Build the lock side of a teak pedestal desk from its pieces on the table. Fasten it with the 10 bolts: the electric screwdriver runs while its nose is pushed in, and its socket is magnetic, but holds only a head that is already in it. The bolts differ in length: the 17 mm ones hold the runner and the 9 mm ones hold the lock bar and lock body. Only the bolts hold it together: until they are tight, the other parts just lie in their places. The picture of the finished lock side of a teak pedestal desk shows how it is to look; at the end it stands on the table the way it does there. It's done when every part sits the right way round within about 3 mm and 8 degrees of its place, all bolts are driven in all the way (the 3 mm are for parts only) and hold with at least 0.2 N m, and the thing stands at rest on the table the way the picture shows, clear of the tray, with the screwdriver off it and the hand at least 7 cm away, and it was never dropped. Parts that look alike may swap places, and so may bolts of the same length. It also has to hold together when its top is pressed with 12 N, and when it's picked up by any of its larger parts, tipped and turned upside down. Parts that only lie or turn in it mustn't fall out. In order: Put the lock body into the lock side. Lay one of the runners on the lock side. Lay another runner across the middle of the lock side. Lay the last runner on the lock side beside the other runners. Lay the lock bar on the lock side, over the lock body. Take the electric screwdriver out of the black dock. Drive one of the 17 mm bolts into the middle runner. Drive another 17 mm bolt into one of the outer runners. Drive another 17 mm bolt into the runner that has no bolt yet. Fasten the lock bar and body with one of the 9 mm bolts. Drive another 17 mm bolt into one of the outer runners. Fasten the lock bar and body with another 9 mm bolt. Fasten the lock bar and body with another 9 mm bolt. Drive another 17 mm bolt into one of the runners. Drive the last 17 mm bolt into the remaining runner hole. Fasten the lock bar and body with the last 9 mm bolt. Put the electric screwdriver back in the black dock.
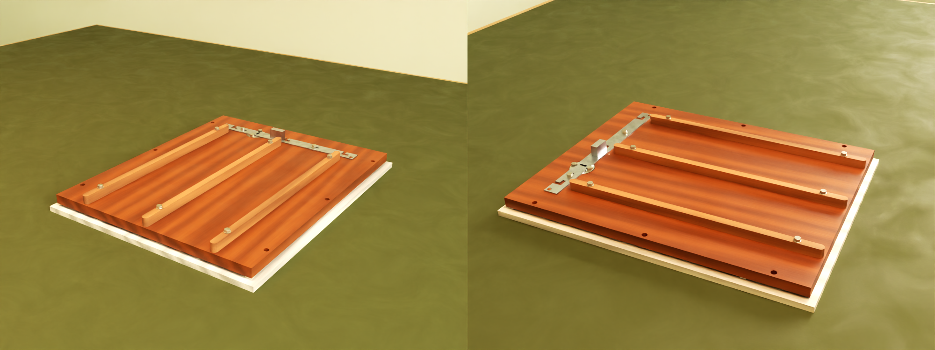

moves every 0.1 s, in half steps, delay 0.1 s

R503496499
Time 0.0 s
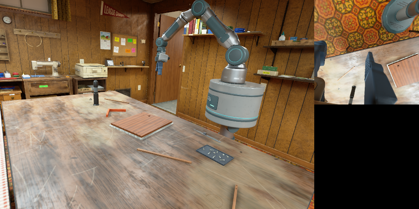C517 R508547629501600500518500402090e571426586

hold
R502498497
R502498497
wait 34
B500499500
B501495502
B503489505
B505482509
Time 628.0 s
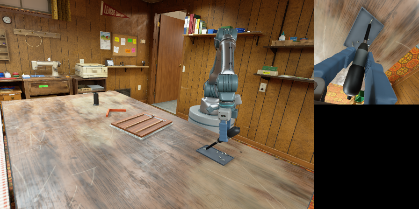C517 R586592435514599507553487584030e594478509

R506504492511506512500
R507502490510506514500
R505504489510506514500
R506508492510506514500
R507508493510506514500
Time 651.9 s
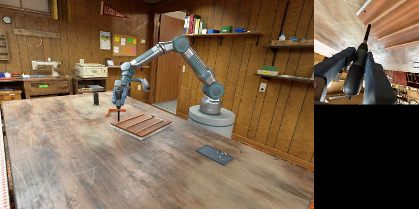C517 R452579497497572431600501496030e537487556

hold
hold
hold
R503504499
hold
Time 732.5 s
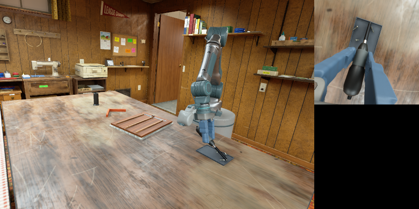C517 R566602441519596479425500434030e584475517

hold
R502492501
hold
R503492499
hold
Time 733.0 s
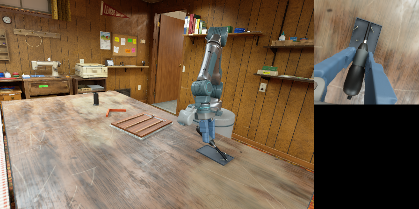C517 R566601441518596480425500434030e584475518

hold
hold
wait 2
R502496501
R501496503
R499494504
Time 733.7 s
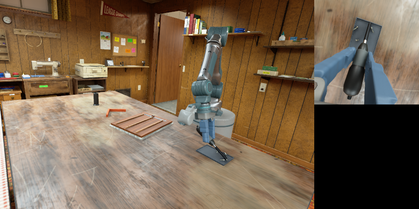C517 R566601441518596480425500434030e584475518

R498492503
R497492505
R494492508
R495492511
R497492512
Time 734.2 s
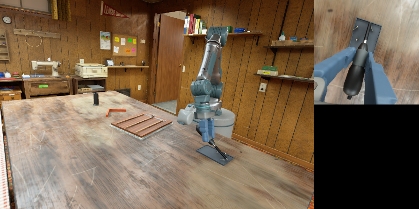C517 R566600441519596479425500434030e584474519

R498492513
R501492513
R502492511
hold
hold
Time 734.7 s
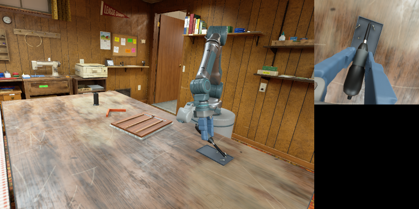C517 R565599444519596479425500434030e584473520

hold
hold
hold
hold
hold
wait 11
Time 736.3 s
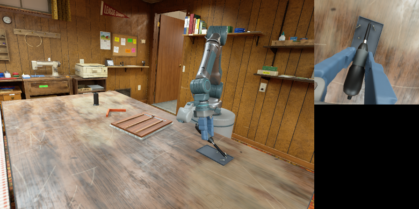C517 R565599444519596479425500434030e584473520

hold
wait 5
R499490504
R499476504
R497458508
R488444521499504502500
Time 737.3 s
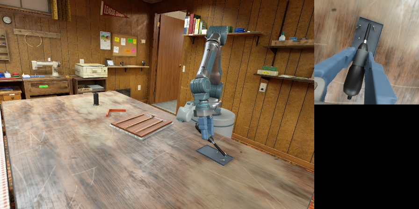C517 R565596444519596479425500434030e585471523

R478442540501508503500
R464452565505512503500
R454466580511514502500
R448474588514516500500
R445478589519516501500
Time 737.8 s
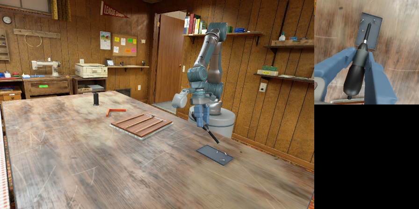C517 R557586457515597481419501441030e587465536

R444480588521516502500
R443482585521518502500
R442484584522518503500
R441482581522518503500
R440482578524516504500
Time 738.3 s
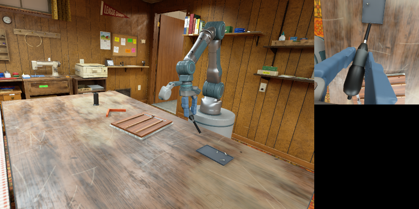C517 R543582479513599496411509455030e585464542

R442480579524516504500
R444482576527518503500
R448482574528518504500
R450478570529518507500
R453476570529516507500
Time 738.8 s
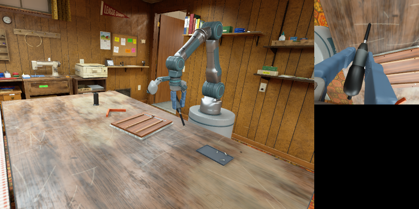C517 R528577500510598517405515473030e581464544

R450478568529516507500
R447484565529516507500
R445484564529518507500
R447482565529518507500
R447482565529518507500
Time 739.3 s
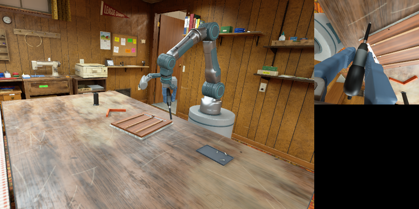C517 R515573516509592538401513492030e574467543

R445484564529518507500
R444488561529518507500
R446490560528518509500
R451490556526516508500
R454492554523516506500
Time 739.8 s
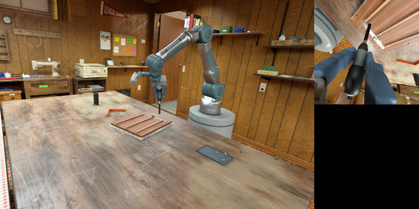C517 R501570532512581557401507511030e564472540

R457496550520514506500
R459500547517514507500
R464504539514512504500
R470510530512510501500
R478516522510506499500
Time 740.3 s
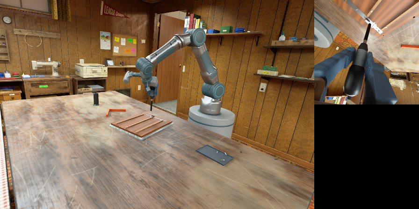C517 R491571542516574565403501522030e554478540

R486520514507504500500
R496518507
R501512503
hold
hold
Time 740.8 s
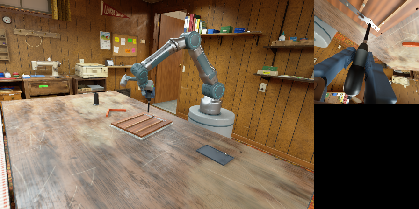C517 R488576545518571568403501525030e550481539

hold
hold
hold
hold
hold
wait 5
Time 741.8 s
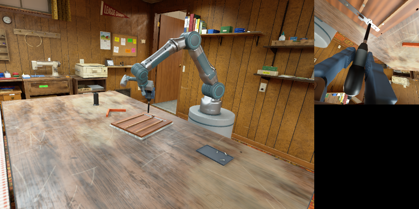C517 R488576545518571568403501525030e550481539

hold
hold
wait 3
R504498501
hold
R503500502
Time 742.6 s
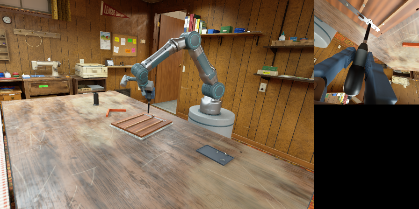C517 R489576545518571568403500525030e550481539

hold
R503500502
R504500501
R504502501
R504502501
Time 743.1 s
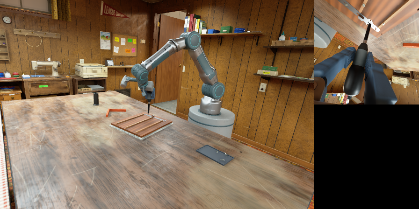C517 R489577545518571568403500525030e550481539

R504502501
R504502501
R503504499
R503504499
R503502499
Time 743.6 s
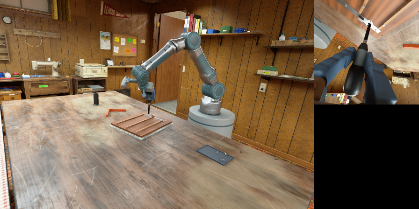C517 R489579545518571568403501525030e549482538

R503500502
hold
R503498499
hold
R502498497
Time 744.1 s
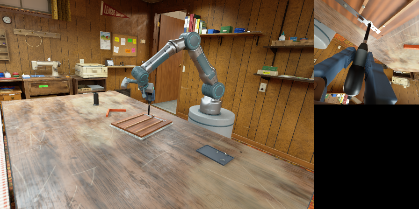C517 R489580545518571568403501525030e549482538

R503500499
R503500499
R503502499
R503502499
R502502501
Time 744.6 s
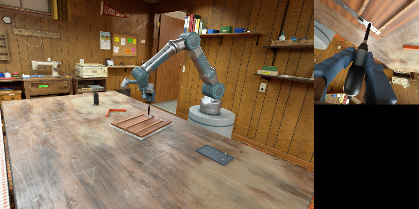C517 R489581545518571568403501525030e549482538

R502500501
hold
R503496499
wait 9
R503498502
R503502502
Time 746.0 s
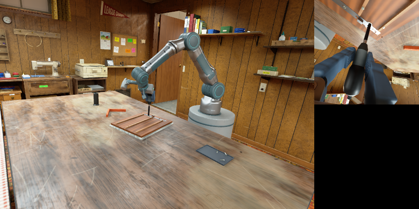C517 R489581546518571568403501525030e548482538

R502504501
hold
R503504499
hold
hold
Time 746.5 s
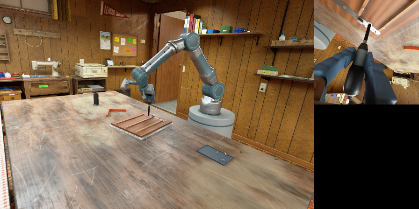C517 R489582545518571568403500525030e548483538

R504502501500500500500
hold
R505502503
hold
R502504504
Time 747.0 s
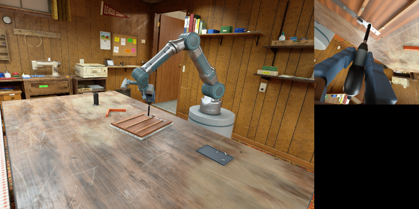C517 R489582546517572568403500525030e548482538

R501504503
R500502500
hold
R503504499
hold
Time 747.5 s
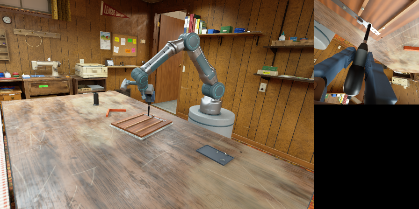C517 R489582545518571568403501525030e548483538

R504502501
R504502501
hold
R503504502
hold
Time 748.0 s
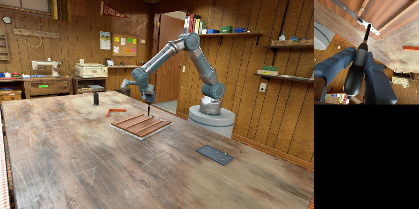C517 R489582545518571568403500525030e548483538

hold
hold
R503504502
hold
hold
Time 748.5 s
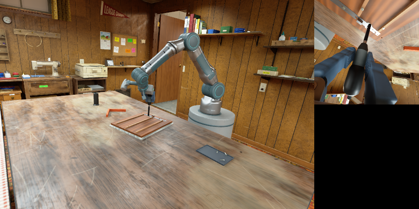C517 R489582545518571568403501525030e548483538

hold
hold
R504504501
hold
hold
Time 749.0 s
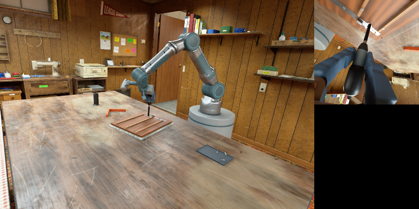C517 R489583545517571568403500525030e548483537

R503504502
hold
hold
hold
hold
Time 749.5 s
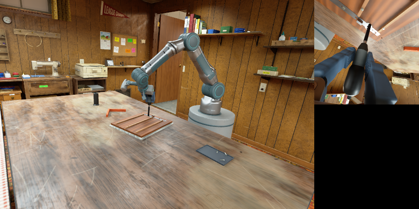C517 R489583545518571568403501525030e548483538

hold
hold
R503504502
hold
hold
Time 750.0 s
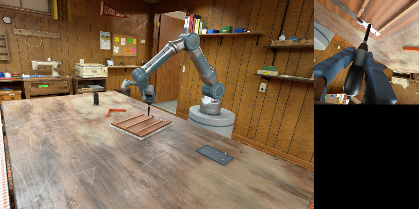C517 R489583545518571568403501525030e548483538

hold
hold
hold
hold
hold
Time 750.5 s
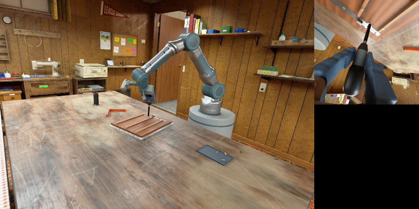C517 R489583545518571568403501525030e548483538

hold
hold
hold
hold
hold
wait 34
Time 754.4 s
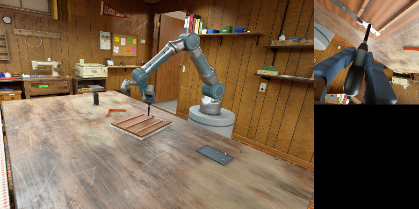C517 R489583545518571568403501525030e548483538

hold
hold
hold
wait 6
R504494501
R504476501
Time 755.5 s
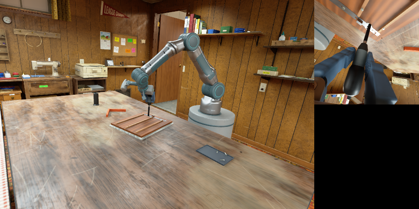C517 R489582545518571568403501525030e548483538

R504456501498496499500
R504438501491492496500
R508440488485480490500
R512456467482466481500
R518480445481456475500
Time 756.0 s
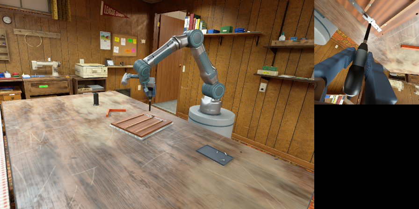C517 R491571541513577563401512506030e555476541

R517496435481452471500
R517506435481450471500
R516512433481450471500
R517516432483450472500
R517516427483448472500
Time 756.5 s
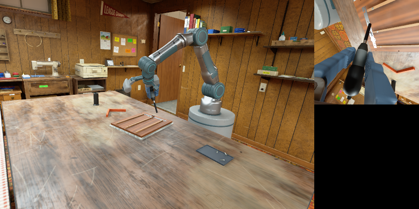C517 R494574524507583555415534460030e559476537

R517514425483448472500
R518510426485448473500
R522512423486448474500
R525512420486446474500
R529512421485446476500
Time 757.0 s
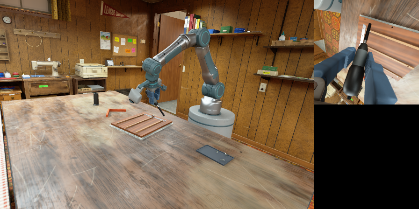C517 R499578506504588548449543425030e561477530

R531512425485446476500
R536512425487446477500
R540514423488446478500
R545512422487444479500
R548510421487444479500
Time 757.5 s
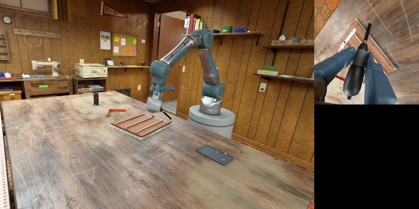C517 R509582484501593538506538408030e565479523

R552506422487444479500
R553506420489444481500
R558502424488442482500
R563500427488442482500
R566496431489442483500
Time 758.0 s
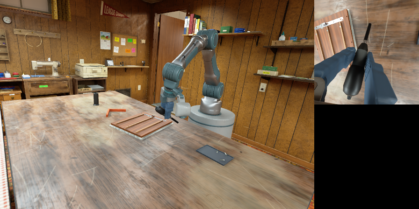C517 R522584465499596529552525419030e571479517

R569496433489444483500
R569494436489444483500
R572492442488442485500
R574490451490442486500
R578488456490442486500
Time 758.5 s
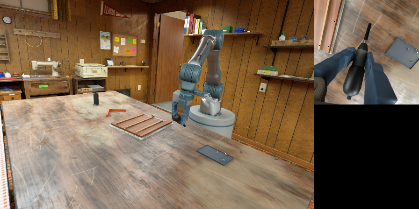C517 R540583449499598520589510455030e579479513

R577488457490442486500
R577488460490442486500
R577488465489442488500
R577486467489442488500
R578484473489440488500
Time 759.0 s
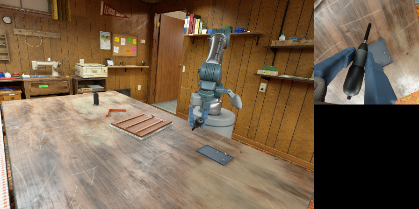C517 R561581438502599511599497511030e587477513

R577484475489440488500
R575484481488442489500
R575482485488442489500
R574482487488442489500
R573484488487440491500
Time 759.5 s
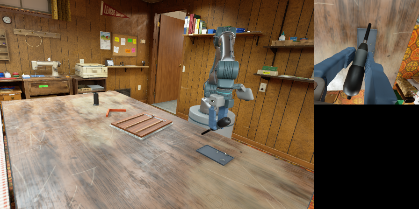C517 R579578433507600504582492556030e594474515

R570486489487442491500
R567486487486442493500
R562490483487442494500
R559494484487444494500
R553502482487450494500
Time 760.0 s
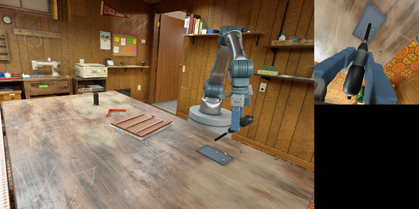C517 R596577428513599498542497590030e600473516

R544512484490454493500
R533524486493460496500
R522534493498468496500
R511536498499478497500
R505534503499488497500
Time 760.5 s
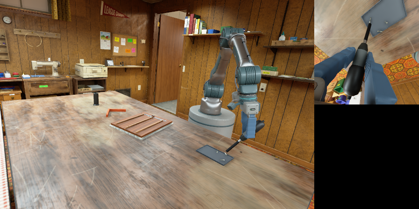C517 R603584425518598498511500599030e601476510

R502526504499494497500
R499520504
R498512503
hold
R501496503
